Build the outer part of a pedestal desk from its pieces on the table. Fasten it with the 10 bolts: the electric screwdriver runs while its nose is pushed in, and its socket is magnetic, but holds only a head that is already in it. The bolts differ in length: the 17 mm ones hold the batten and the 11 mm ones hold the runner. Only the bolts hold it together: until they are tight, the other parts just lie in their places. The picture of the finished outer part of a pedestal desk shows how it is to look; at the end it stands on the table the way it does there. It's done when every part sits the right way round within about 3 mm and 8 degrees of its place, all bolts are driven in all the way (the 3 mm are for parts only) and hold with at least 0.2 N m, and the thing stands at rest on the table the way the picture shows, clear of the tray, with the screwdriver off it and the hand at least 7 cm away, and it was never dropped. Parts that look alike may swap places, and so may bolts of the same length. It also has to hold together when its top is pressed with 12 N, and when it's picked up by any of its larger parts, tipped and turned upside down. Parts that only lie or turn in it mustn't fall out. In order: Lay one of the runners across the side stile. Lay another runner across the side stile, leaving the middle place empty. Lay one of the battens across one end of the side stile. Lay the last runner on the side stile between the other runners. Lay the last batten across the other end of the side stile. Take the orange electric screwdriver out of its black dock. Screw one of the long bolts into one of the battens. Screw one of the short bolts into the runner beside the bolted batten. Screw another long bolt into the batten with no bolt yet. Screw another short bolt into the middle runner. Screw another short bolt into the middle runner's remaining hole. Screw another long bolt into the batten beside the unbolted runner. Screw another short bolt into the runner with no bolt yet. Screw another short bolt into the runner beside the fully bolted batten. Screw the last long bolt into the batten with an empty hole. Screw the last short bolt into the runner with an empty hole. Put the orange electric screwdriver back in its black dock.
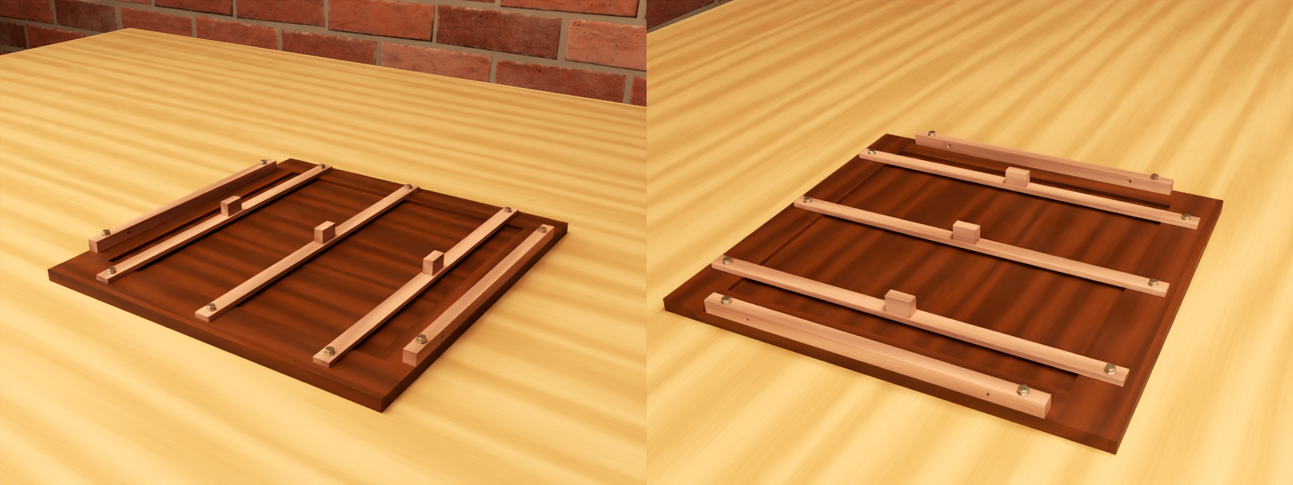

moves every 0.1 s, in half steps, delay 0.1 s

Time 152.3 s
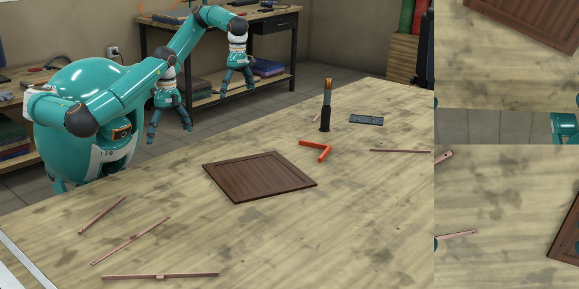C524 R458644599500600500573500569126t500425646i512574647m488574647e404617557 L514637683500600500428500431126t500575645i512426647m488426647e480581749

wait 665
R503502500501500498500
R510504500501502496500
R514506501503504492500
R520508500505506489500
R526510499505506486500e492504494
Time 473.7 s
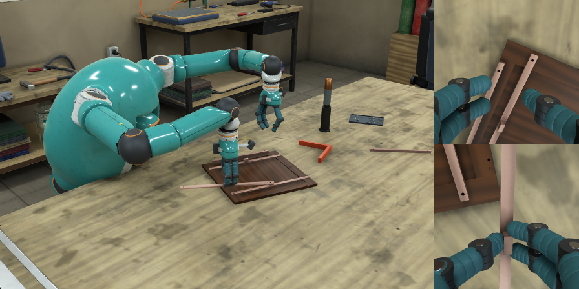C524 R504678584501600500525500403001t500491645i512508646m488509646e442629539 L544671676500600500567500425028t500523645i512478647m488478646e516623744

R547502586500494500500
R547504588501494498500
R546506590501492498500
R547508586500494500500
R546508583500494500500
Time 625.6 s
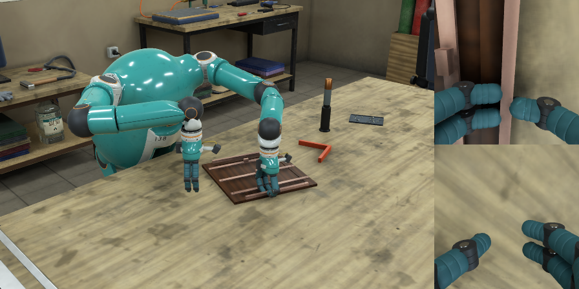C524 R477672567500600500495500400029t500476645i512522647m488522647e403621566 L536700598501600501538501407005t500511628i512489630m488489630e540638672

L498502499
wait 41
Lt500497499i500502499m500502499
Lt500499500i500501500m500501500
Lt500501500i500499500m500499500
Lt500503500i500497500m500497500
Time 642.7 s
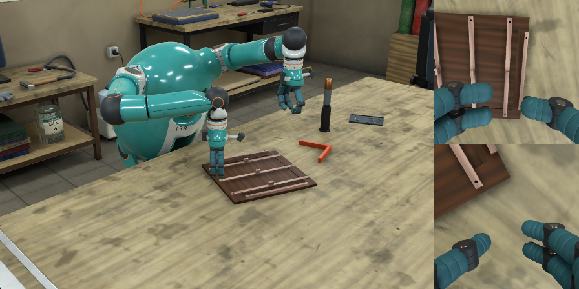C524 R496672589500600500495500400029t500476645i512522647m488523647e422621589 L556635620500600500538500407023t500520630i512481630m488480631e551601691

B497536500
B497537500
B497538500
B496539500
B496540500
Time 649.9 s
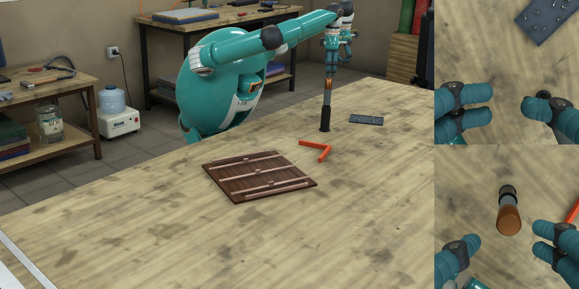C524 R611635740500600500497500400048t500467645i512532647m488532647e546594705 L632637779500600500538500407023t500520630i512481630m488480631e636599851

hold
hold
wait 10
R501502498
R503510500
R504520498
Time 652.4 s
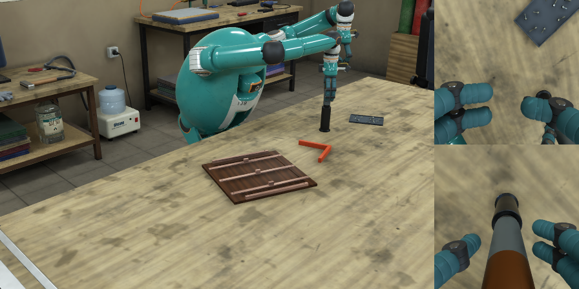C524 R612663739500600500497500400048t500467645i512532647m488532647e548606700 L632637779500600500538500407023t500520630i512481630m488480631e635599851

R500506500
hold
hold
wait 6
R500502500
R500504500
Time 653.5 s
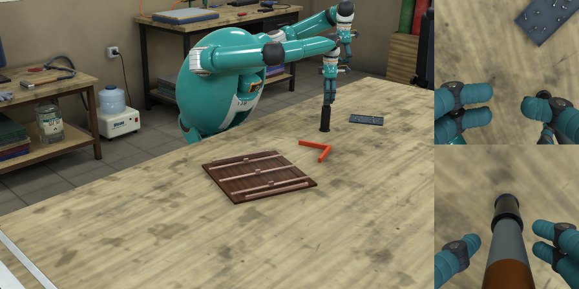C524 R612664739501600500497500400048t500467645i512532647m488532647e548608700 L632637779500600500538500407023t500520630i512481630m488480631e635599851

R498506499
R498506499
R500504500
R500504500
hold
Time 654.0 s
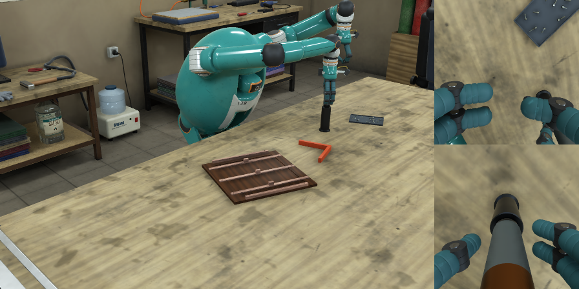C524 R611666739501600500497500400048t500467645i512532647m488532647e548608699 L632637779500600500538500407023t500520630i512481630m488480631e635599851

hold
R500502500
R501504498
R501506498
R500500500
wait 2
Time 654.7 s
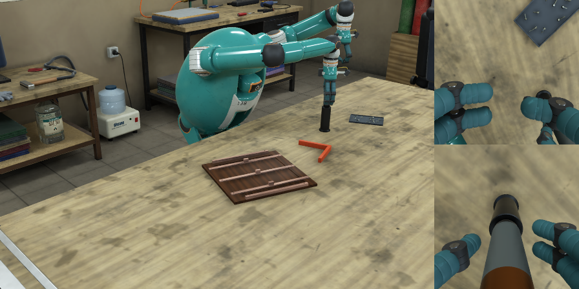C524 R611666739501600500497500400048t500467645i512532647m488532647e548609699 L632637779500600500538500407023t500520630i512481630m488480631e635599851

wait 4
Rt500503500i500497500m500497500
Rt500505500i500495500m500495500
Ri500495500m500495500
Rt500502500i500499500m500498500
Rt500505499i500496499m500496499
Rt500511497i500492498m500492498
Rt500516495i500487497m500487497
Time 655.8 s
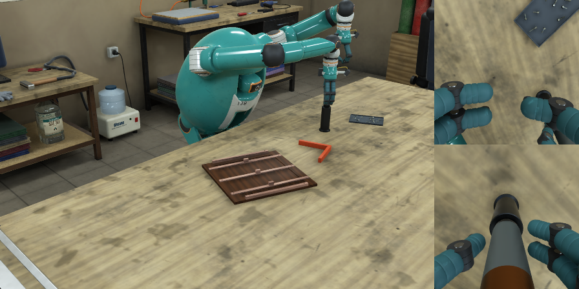C524 R611666739501600500497500400039t500472645i512527647m488527647e548609699 L632637779500600500538500407023t500520630i512481630m488480631e635599851

Rt500513496
Rt500495502i500504501m500504501
Rt500498501i500503501m500502501
Rt500506499i500497500m500496500
Rt500515495i500489497m500489497
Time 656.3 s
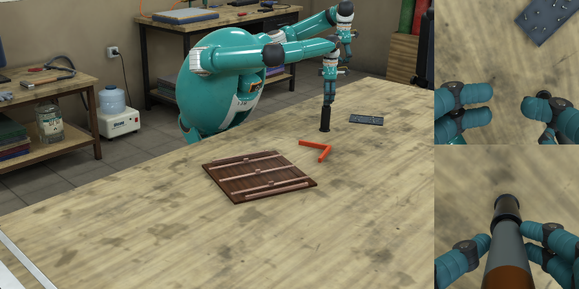C524 R611666739501600500497500400028t500477645i512521646m488522646e548609699 L632637779500600500538500407023t500520630i512481630m488480631e635599851

Rt500517494i500488496m500488496
R501500498t500517494i500489497m500488497
hold
hold
Rm500489496
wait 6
R500498500
R498490499
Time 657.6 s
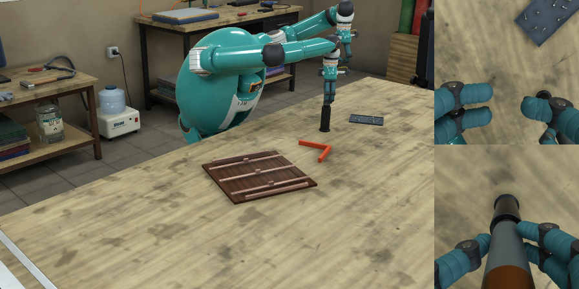C524 R611666739501600500497500400021t500479645i512517645m488518646e548609699 L632637779500600500538500407023t500520630i512481630m488480631e635599851

R498480499
R500458500
R502436501m500488496
R500414500
R500402497
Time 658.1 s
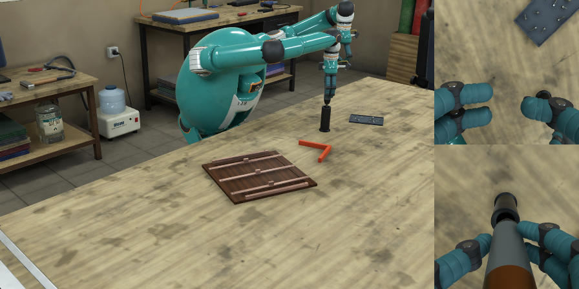C524 R611657738501600500497500400021t500480645i512517646m488518646e547604700 L632637779500600500538500407023t500520630i512481630m488480631e636599851

R501406498
R503420502
R502444504
R499468502
R497486500
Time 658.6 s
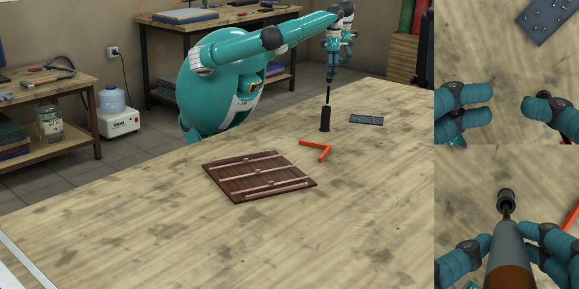C524 R612635738501600500497500400021t500480645i512517646m488518646e546594706 L632637779500600500538500407023t500520630i512481630m488480631e636599851

R500494500
hold
hold
hold
hold
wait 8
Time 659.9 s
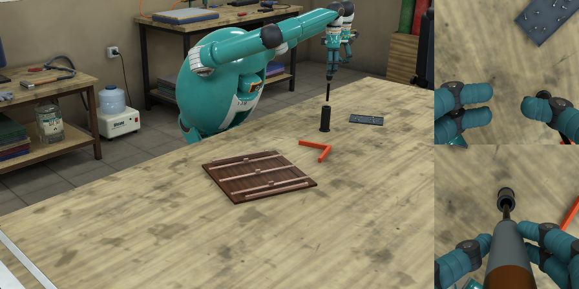C524 R612634738501600500497500400021t500480645i512517646m488518646e546593706 L632637779500600500538500407023t500520630i512481630m488480631e635599851

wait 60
Rm500487495
hold
hold
hold
hold
hold
hold
hold
hold
hold
hold
hold
hold
Rt500515494
hold
hold
hold
hold
hold
hold
hold
L503502500t500502500i500497500m500498500
L512506497
L526510494t500507500i500493500m500493500
L545518493t500508501i500493500m500492500
L563528489t500506500m500494499
Ri500489496 L579536486t500510503i500489506m500489505
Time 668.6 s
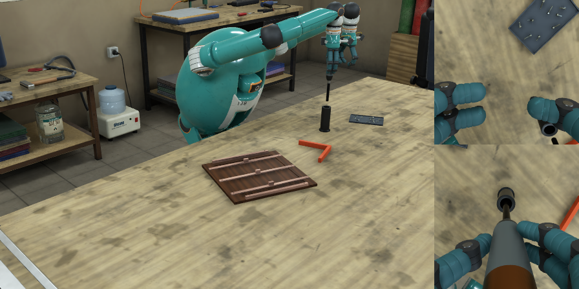C524 R612634738501600500497500400021t500480645i512517646m488518646e546593706 L639641778500600500538501407036t500527630i512474631m488474631e636600850

L586542483t500505501i500496500m500496500
L585548485t500507505i500489509m500489509
L584554487t500505505
L578558488t500515514i500485513m500485513
L571554487t500506507i500496505m500496505
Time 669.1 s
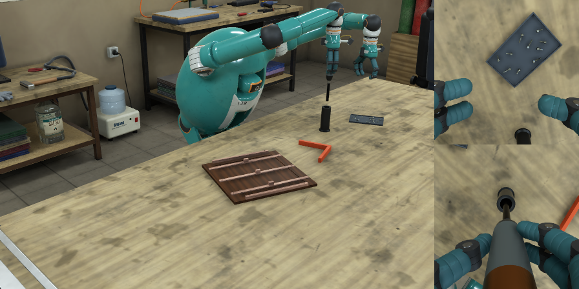C524 R612634738501600500497500400021t500480645i512517646m488518646e546593706 L662653773499600501538501407059t500537636i512461640m488461639e640605844

L562548486t500511507i500493505m500493505
L550536489t500500502i500500502m500500502e509508474
L534524495t500508502i500491502m500491502
L518512499t500510501i500490501m500491501
hold
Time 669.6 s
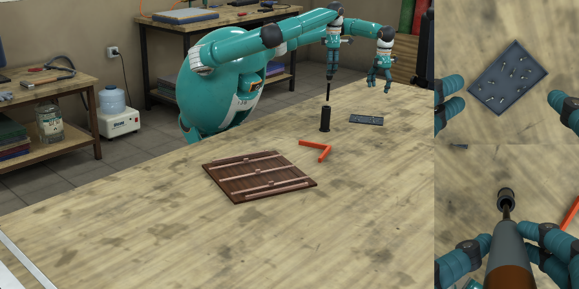C524 R612634738501600500497500400021t500480645i512517646m488518646e546592706 L676664771499600500538501407081t500549645i512451647m488451646e642609837

Li500495500m500495500
L500498500
hold
hold
hold
hold
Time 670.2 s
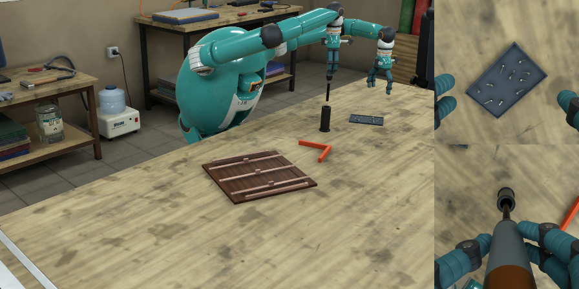C524 R612634738501600500497500400021t500480645i512517646m488518646e546592706 L676664771500600500538500407095t500557646i512444647m488444647e642609837

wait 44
Rt500515495
hold
hold
hold
Rt500515494
hold
hold
hold
hold
L500502500t500497500i500502500m500503500
L498506499500496500500t500494500i500503500
L497512500499492502500t500489501i500507501m500507501
L496520499499488504500t500482500i500513501m500513501
L494526498499486504500t500482499i500514500m500514500
L491536499498480506500t500480497i500516499m500516499
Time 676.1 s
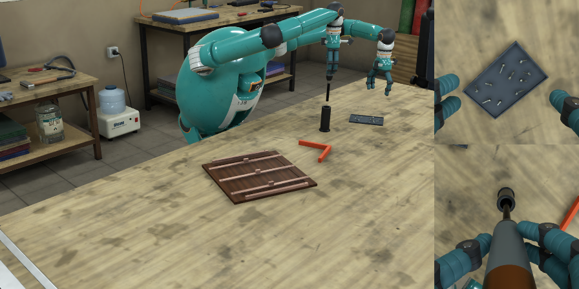C524 R612634739501600500497500400021t500480645i512517646m488518646e546592706 L676667771498600500543501410079t500547646i512450647m488451647e642610837

L490542500500474507500t500485497i500513498m500513498
L487548501499472509500t500487497i500512498m500512498
L486550499497472508500t500492496i500509498m500509498
L486548499497472508500t500494496i500507499m500507499
L486544499499472509500t500498497i500504499m500503499
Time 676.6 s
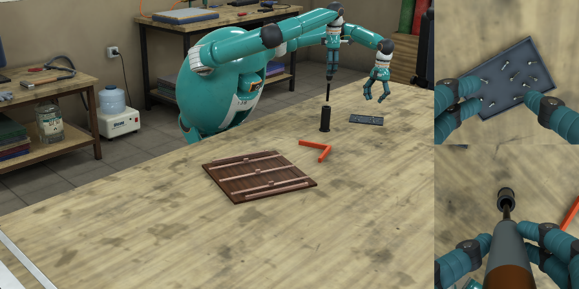C524 R612634738501600500497500400021t500480645i512517646m488518646e546592706 L672678770492600497562503422036t500523642i512470645m488470645e643614838

L488536499500476507500t500499497i500503498m500503498
L491528499499482504500t500501499i500501499m500501499
L493522500498488503500t500500499i500501499m500501499
L494514501499492502500t500498498i500502498m500502498
L499506502i500502499
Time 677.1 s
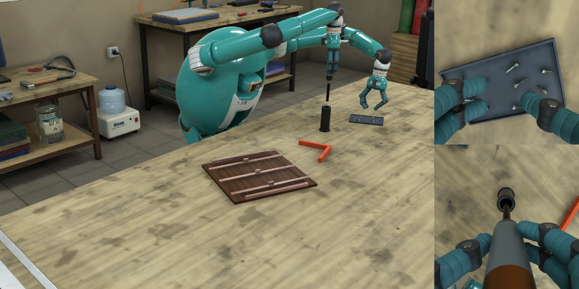C524 R612634738501600500497500400021t500480645i512517646m488518646e546592706 L669688770487599494576506436029t500521638i512475643m488475643e643617839

Lt500498498i500502499
L500502500499500502500i500501499
Lt500500499
L500500500500500500500i500500499
L500498500m500500499
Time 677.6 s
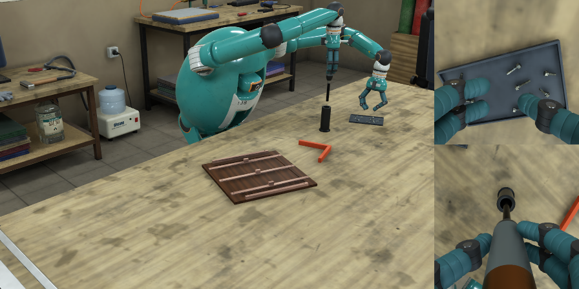C524 R612634738501600500497500400021t500480645i512517646m488518646e546592706 L669689770486599494577507437024t500519636i512478641m488477641e643617839

hold
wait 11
L500502500
L500512500
L500524500
L500538500500498500500
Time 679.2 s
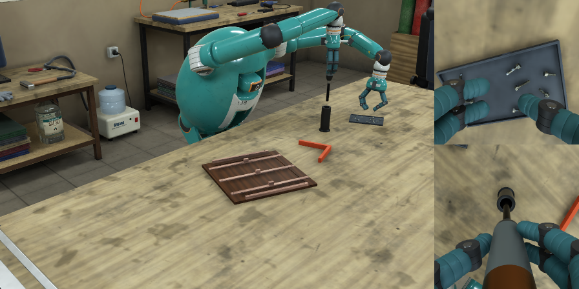C524 R612634738501600500497500400021t500480645i512517646m488518646e546592706 L669690770486599494577507437024t500519635i512477641m488477641e643617839

L500546500
L500540500e503508492
L502528501
L501518498t500500499
L501520498i500500501m500500499
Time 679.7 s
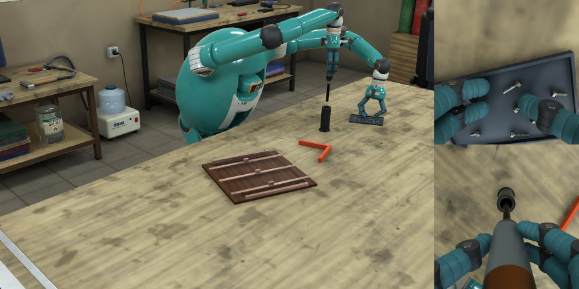C524 R611634738500600500497500400021t500480645i512517646m488518646e547593706 L669699770486599494578507438024t500519635i512477639m488477641e644620837

Li500500501
L503518500t500500499
Lt500500499m500500499
Li500501501
L500516500498500499500t500501498i500502500m500501497
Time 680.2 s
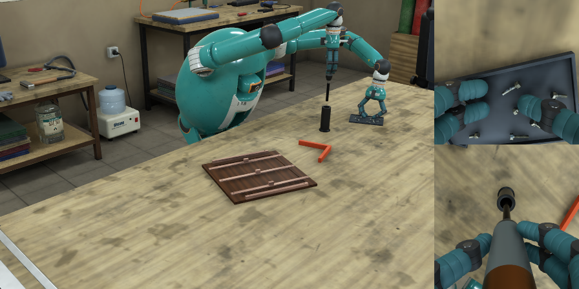C524 R611634739501600500497500400021t500480645i512517646m488518646e546593706 L669699770486599495578507438024t500518634i512476637m488477639e644620836

Lt500500498i500502499m500501497
Lt500489488i500514488m500513486
L503512500t500480488i500523488m500521486
Li500520490
Lt500491497i500510496m500509496
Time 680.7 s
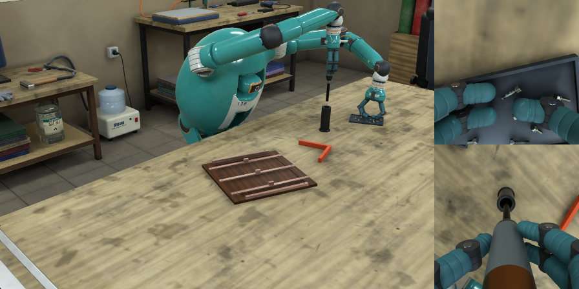C524 R612634738501600500497500400021t500480645i512517646m488518646e546593706 L669701770487599495578507438004t500509624i512487628m488488628e644621836

Lt500497501i500504500m500503500
Lt500497500
Lt500508506i500495505m500495505
L502502501
L502504504i500496503
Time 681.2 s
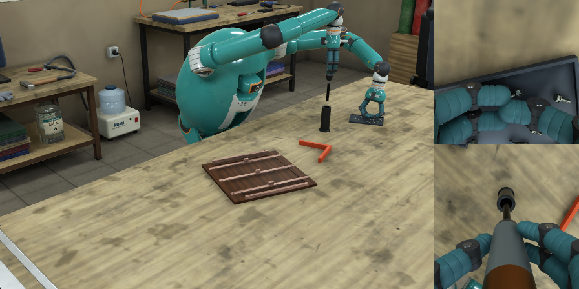C524 R612634738501600500497500400021t500480645i512517646m488518646e546593706 L669701770487599494578507438000t500503625i512494627m488494627e644621837

L501506506t500505503
Lt500499502i500501502m500502501
L500506503t500496501i500503502m500505500
hold
Lt500501500i500499501m500501499
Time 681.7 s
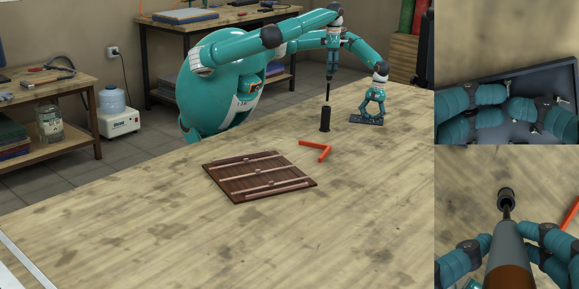C524 R612634738501600500497500400021t500480645i512517646m488518646e546593706 L670701770487599494578506438000t500508629i512493629m488492631e644621837

Lt500499499i500501500m500502499
Lt500498499i500501500m500502499
Lt500497499i500502500m500503499
Lm500502499
Lt500499500i500501501
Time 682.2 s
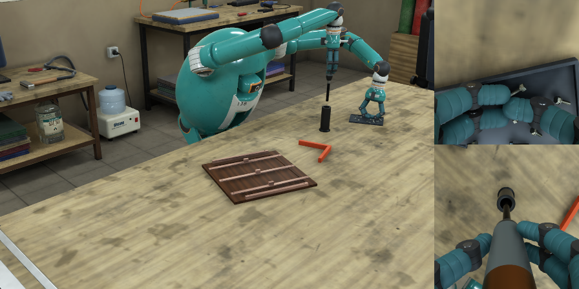C524 R612634738501600500497500400021t500480645i512517646m488518646e546593706 L669701770487599494578506438000t500505628i512495629m488495630e644621837

Le501524506
hold
hold
hold
hold
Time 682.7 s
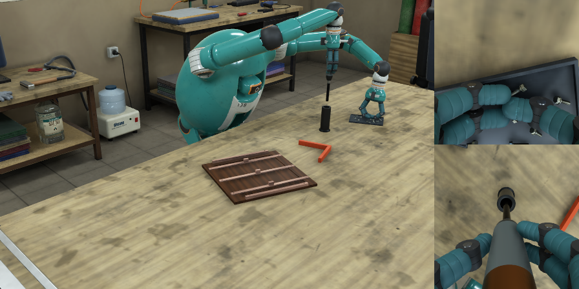C524 R612633739501600500497500400021t500480645i512517646m488518646e547594706 L670701770487599494578506438000t500505628i512495629m488496630e644624838

hold
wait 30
L502502501
R498498496500502500500 L502494501
R496496492500504500500 L498478499499502502500
R494494488501506498500 L491460491496506502500
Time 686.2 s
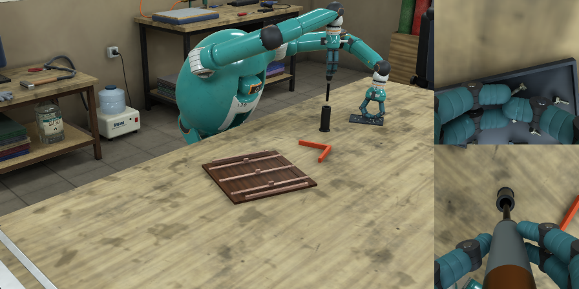C524 R611634738501600500496500400021t500480645i512517646m488518646e546594706 L670700770487599494578507438000t500505628i512495630m488496630e644624838

R492492484502508497500 L483452483492516504500t500498499i500501499
R489490477502512497500 L472456467484530508500
R487486471504516495500 L461462452476542512500
R483484465504520495500 L455472443472550514500
R481482459504522495500 L453476439469554512500
